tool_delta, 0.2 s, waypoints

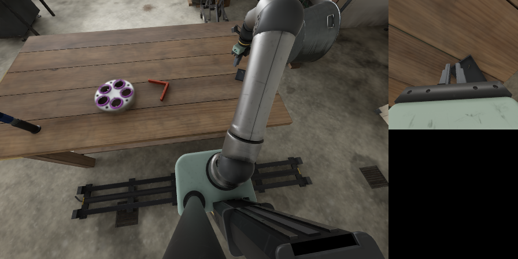R 252 549 675, -3 100 3, 77 0 64, 12. Base. Camera 631, 0 91 40, 100 0 0

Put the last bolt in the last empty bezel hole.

R468553534498496537500 B500500500
